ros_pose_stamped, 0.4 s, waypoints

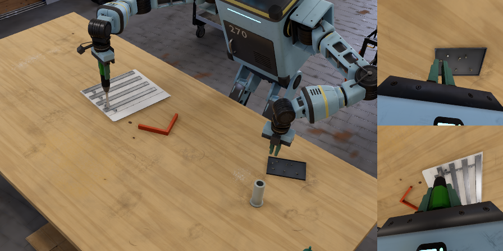R 632 -326 954, -1 0 -100, -18 -98 0, 33. L 391 377 821, -4 -6 -100, -28 96 -4, 9. Base. Camera 1605 1013 2036, -58 -51 -64, -68 73 3
right_pose: {position: {x: 0.6319, y: -0.3255, z: 0.9538}, orientation: {x: -0.996, y: 0.090, z: 0.004, w: 0.002}}
right_gripper: {position: 0.0327}
left_pose: {position: {x: 0.3912, y: 0.3766, z: 0.8207}, orientation: {x: 0.143, y: -0.989, z: 0.024, w: 0.026}}
left_gripper: {position: 0.0092}
base: {forward: 0.0000, left: 0.0000, turn_left: 0.000}

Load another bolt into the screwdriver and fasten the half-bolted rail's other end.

right_pose: {position: {x: 0.6317, y: -0.3254, z: 0.9553}, orientation: {x: -0.996, y: 0.090, z: 0.004, w: 0.002}}
right_gripper: {position: 0.0001}
left_pose: {position: {x: 0.3786, y: 0.4284, z: 0.8046}, orientation: {x: 0.091, y: -0.996, z: 0.002, w: 0.003}}
left_gripper: {position: 0.0096}
base: {forward: 0.0001, left: 0.0000, turn_left: 0.000}
